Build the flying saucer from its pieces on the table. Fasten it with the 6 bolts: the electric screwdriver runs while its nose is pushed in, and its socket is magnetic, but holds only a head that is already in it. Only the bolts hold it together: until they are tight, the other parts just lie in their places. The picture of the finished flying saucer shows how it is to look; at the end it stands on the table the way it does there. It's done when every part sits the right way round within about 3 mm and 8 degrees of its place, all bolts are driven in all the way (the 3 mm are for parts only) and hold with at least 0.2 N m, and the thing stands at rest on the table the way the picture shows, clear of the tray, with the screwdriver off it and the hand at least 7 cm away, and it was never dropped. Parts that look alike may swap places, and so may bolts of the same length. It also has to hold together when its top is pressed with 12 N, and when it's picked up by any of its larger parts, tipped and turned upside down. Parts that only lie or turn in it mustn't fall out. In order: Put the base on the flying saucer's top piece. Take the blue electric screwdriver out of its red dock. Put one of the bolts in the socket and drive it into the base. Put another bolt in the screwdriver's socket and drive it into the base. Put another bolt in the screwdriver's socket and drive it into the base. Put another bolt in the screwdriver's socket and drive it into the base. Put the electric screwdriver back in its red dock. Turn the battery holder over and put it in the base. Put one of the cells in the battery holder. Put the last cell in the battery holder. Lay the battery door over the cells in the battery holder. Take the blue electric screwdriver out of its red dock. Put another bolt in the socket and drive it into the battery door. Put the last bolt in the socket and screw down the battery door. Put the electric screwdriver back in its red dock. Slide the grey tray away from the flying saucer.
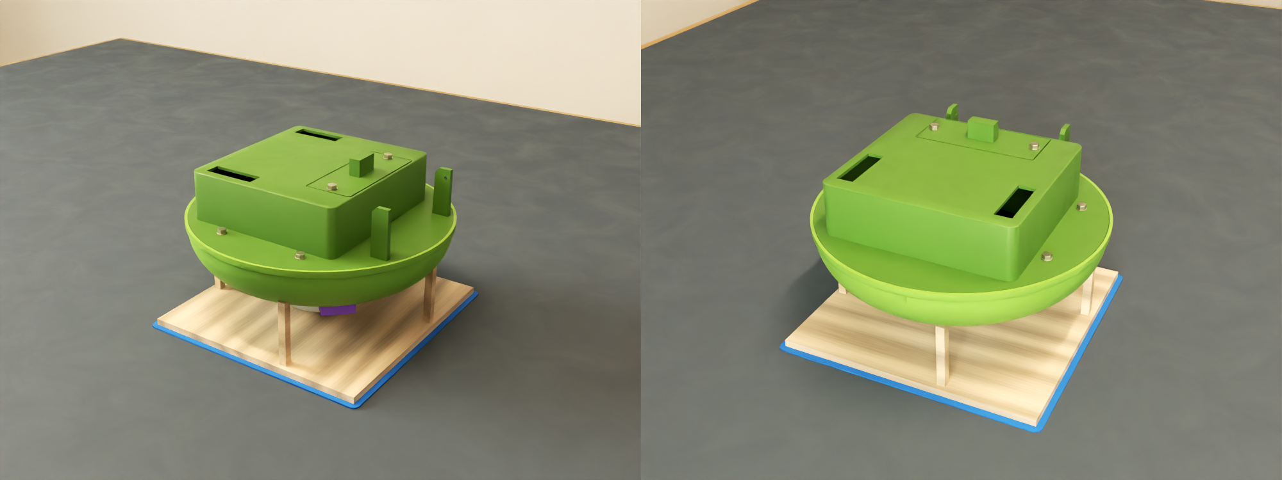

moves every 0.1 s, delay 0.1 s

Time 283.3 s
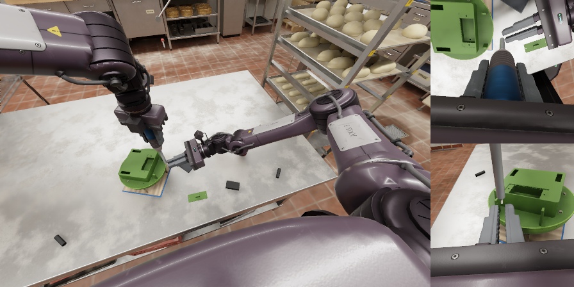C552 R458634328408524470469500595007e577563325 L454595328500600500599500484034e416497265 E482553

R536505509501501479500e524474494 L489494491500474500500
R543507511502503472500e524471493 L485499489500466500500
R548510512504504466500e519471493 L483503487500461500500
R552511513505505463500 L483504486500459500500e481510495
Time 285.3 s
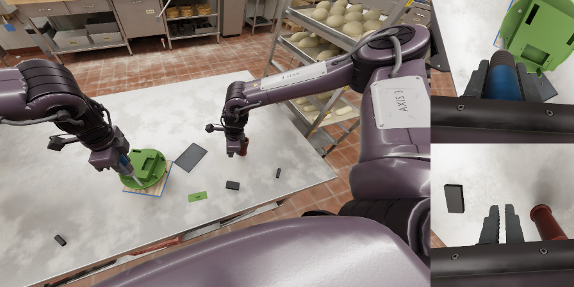C552 R518643345500600500503500600007e578535324 L432610313499600500481500598034e390515257 E482553

hold
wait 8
L500499499500499500500
hold
L501498499
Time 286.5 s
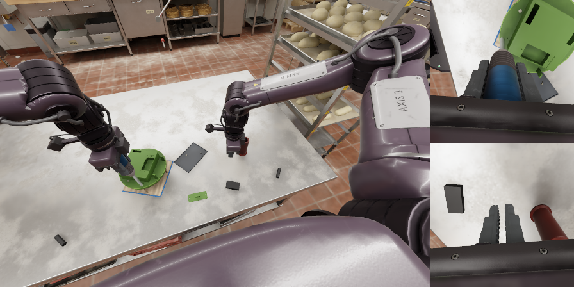C552 R517643346500600500503500600007e578535324 L432610313500600500480500598034e390515257 E482553

L501498499
hold
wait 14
Le503497502
Re500504501 L500499502
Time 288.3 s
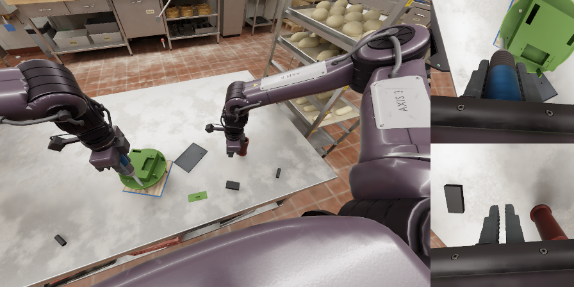C552 R517643346500600500503500600007e578535324 L432610313500600500480500598034e390515257 E482553

L499500505
L499502505
L500502504
L500501502
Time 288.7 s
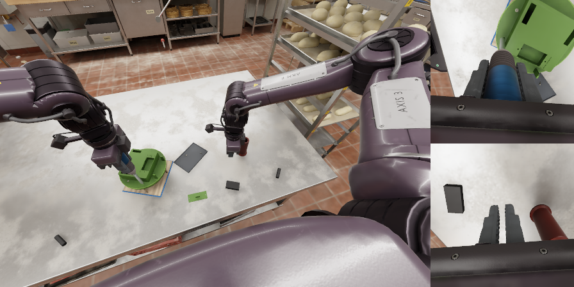C552 R517643346500600500503500600007e578536324 L431612315500600500480500598034e391515258 E482553

L500500500
L500500499
L500501498
hold
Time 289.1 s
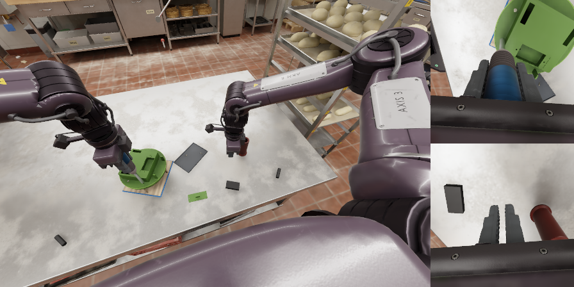C552 R517643346500600500503500600007e578536324 L431612316500600500480500598034e392515259 E482553

L500499498
hold
L501498498
L502498499
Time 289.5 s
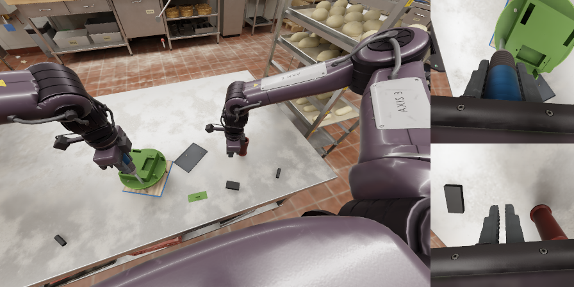C552 R517643346500600500503500600007e578536324 L431613316500600500480500598034e392515259 E482553

L502498500
L500499501
hold
L498499499
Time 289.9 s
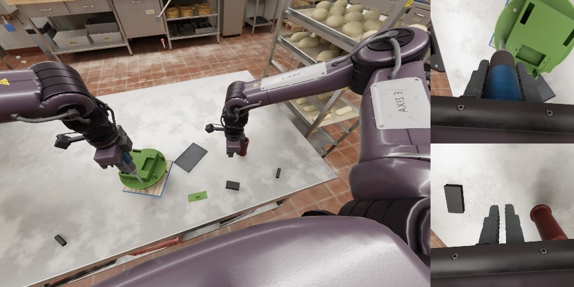C552 R517643346500600500503500600007e578536324 L431613316499600500480500598034e392515260 E482553

L498498498
L500498496
L501498496501500501500
L502498498
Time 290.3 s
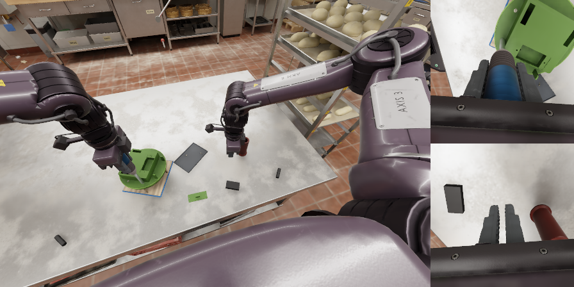C552 R517643346500600500503500600007e578536324 L431613316500600500480500598034e391516259 E482553

L503499500
L502499501499500500500
L501499502
L499499501
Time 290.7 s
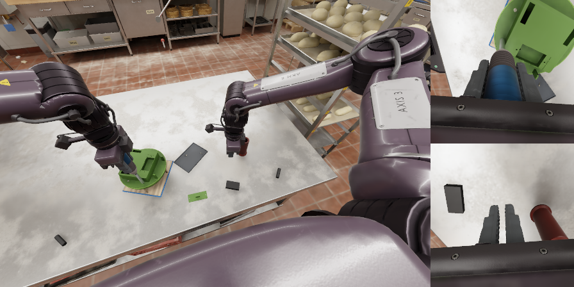C552 R517643346500600500503500600007e578536324 L432613316499600500480500598034e392515260 E482553

L497498499
L497498496
L499499495
L500500497
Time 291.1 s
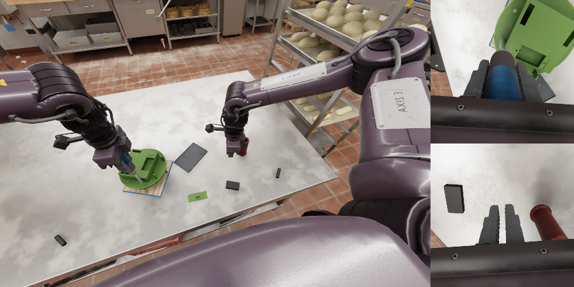C552 R517643346500600500503500600007e578536324 L431613316500600500480500598034e391516259 E482553

L502500500500500501500
hold
hold
hold
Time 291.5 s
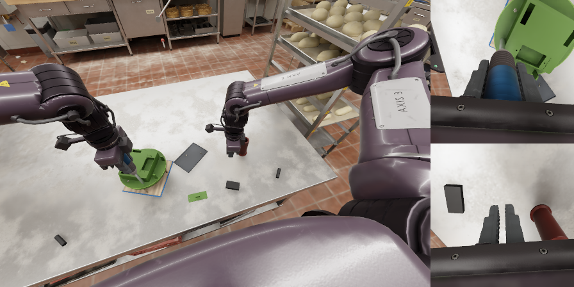C552 R517643346500600500503500600007e578536324 L431613316499600500480500598034e392516259 E482553

hold
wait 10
L500500499
L500502499
L500503498
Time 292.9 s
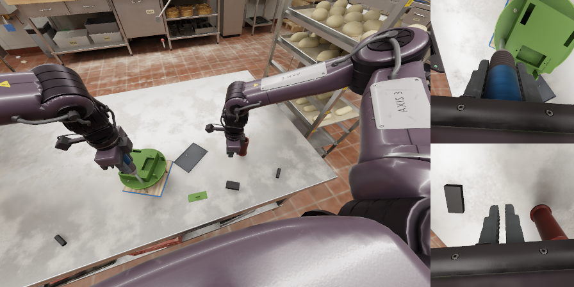C552 R517643346500600500503500600007e578536325 L431614316499600500480500598034e392516260 E482553

L500504498
L500505499
L500505499
hold
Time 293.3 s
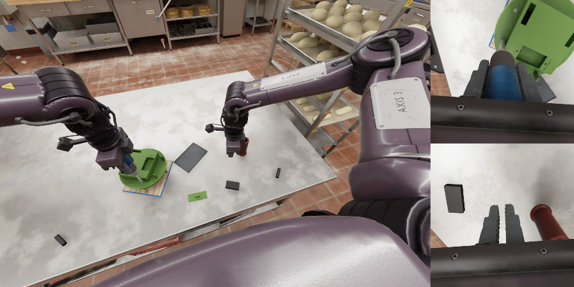C552 R517643346500600500503500600007e578536325 L431615316499600500480500598034e391517260 E482553

hold
hold
hold
hold
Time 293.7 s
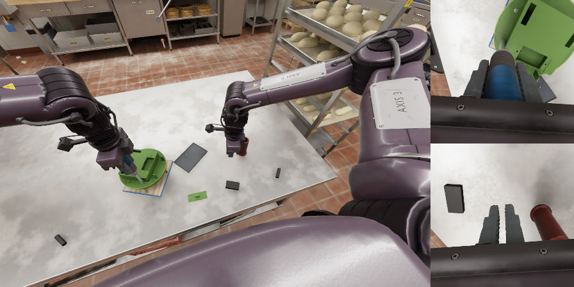C552 R517643346500600500503500600007e578536325 L431615316499600500480500598034e391517261 E482553

hold
L499504499
hold
hold
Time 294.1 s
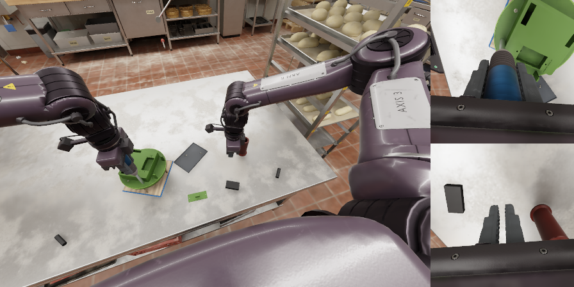C552 R517643346500600500503500600007e578536325 L431615316499600500480500598034e391517261 E482553

hold
hold
hold
hold
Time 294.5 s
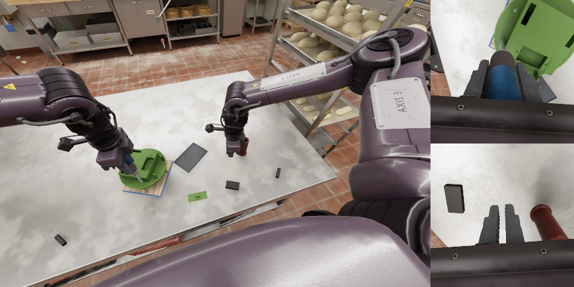C552 R517643346500600500503500600007e578536325 L431615316499600500480500598034e391517261 E482553

hold
hold
L500504498
hold
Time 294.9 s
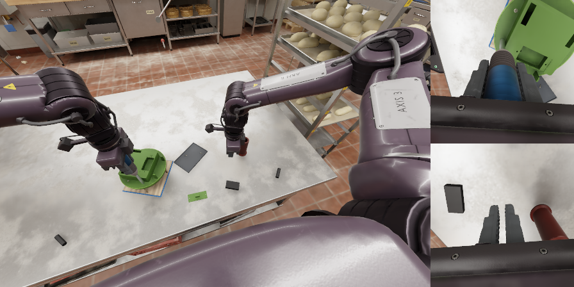C552 R517643346500600500503500600007e578536325 L431615316499600500480500598034e391517261 E482553

hold
hold
hold
hold
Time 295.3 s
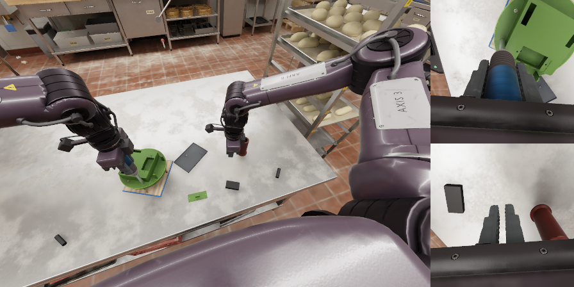C552 R517643346500600500503500600007e578536325 L431615316499600500480500598034e391517261 E482553

hold
hold
L499504499
hold
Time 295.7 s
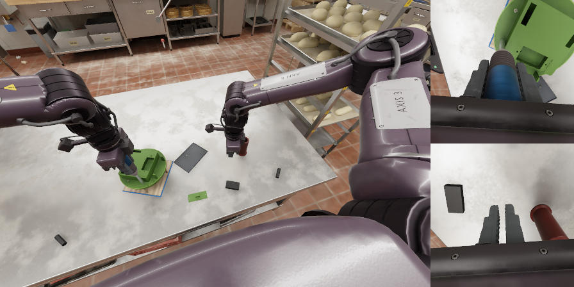C552 R517643346500600500503500600007e578536325 L431616316499600500480500598034e391517261 E482553

hold
hold
hold
hold
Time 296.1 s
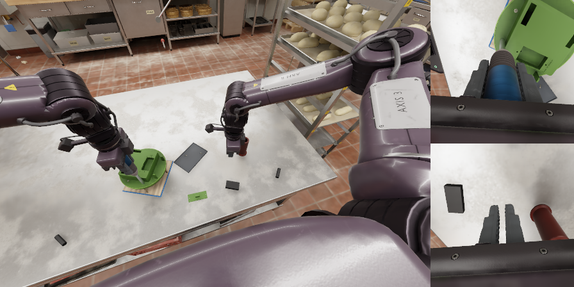C552 R517643346500600500503500600007e578536325 L431616316499600500480500598034e391517261 E482553

hold
hold
hold
hold
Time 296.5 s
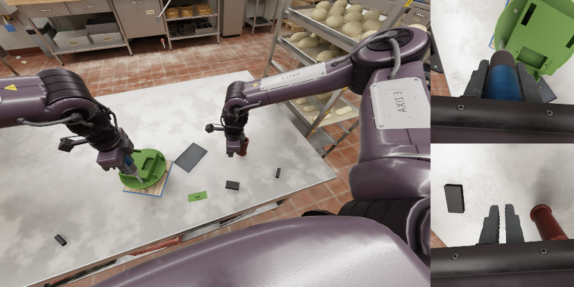C552 R517643346500600500503500600007e578536325 L431616316499600500480500598034e391517261 E482553

hold
hold
hold
hold
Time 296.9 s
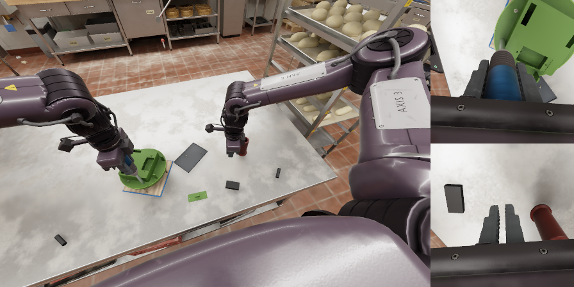C552 R517643346500600500503500600007e578536325 L431616316499600500479500598034e391517261 E482553

hold
hold
hold
hold
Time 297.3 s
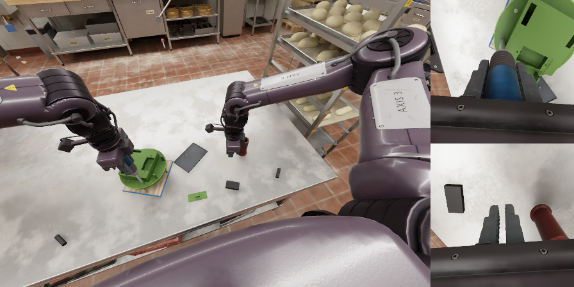C552 R517643346500600500503500600007e578536325 L431616316499600500480500598034e391517261 E482553

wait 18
R502500496 L500501498
R503500493 L500499498
R505500490 L500493498
R506499489 L499487498e502492496
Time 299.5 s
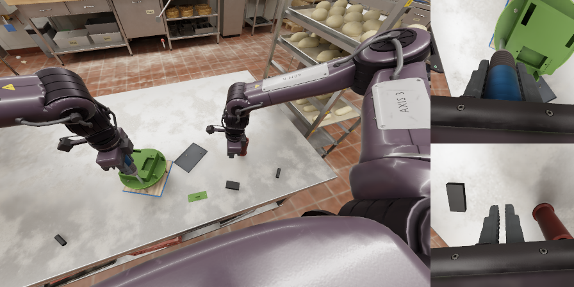C552 R518644344500600500503500600007e579536324 L431615316499600500480500598034e391517260 E482553

R506499490 L499477497
R505499491 L500469496
R503499494 L500465496
L500466497
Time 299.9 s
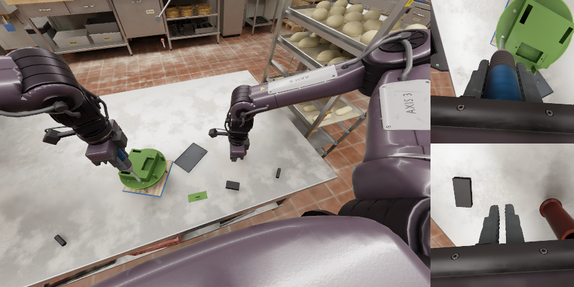C552 R521643340500600500503500600007e582536323 L431605315499600500480499598034e392513257 E482553

L500474498
L500483498
L500491498
L501496499
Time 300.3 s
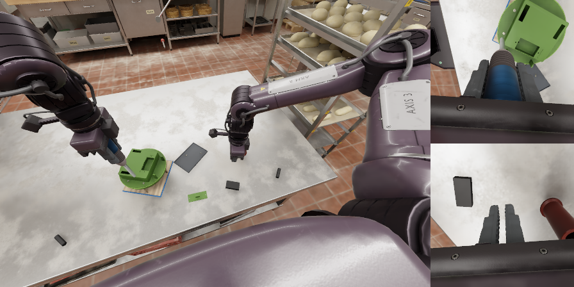C552 R521644340500600500503500600007e582536323 L431595314499600500480500598034e392509253 E482553

Le503497502
hold
hold
hold
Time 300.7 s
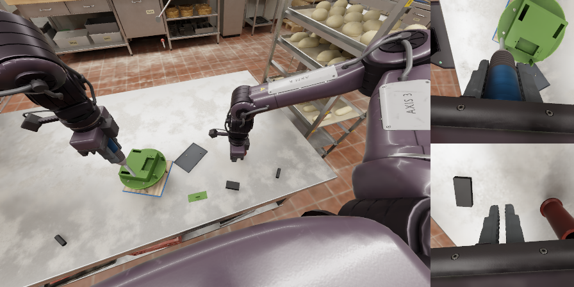C552 R521644340500600500503500600007e582536323 L431595315499600500480500598034e393508253 E482553

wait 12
B500496499
B501486495
B502474490
B502462485
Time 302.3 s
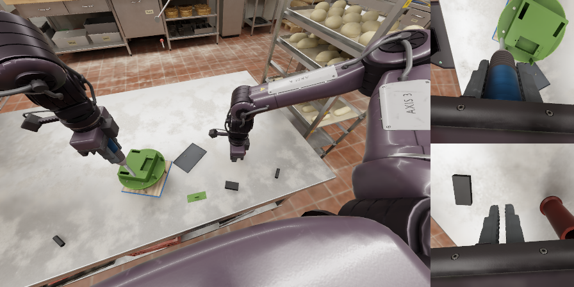C552 R521643340501600500503500600007e584536324 L431595315500600500480500598034e394508253 E482553

B502453481
B503447479
B503444479
B503444479
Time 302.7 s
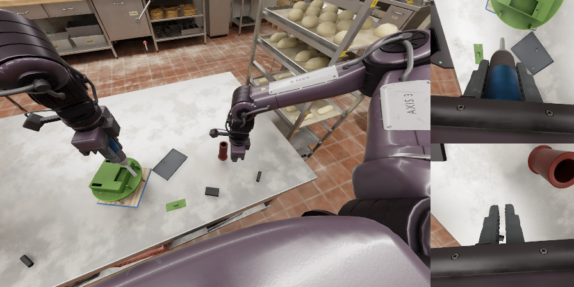C552 R521644340500600500503500600007e583536323 L432595315499600500480500598034e393508253 E482553

B503447479
B502454481
B502462485
B502472489
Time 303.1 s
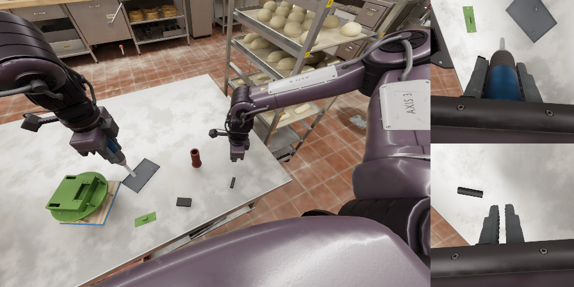C553 R520644340500600500503500600007e581536322 L431595314499600500480500598034e392508252 E482553

B501484494
hold
hold
hold
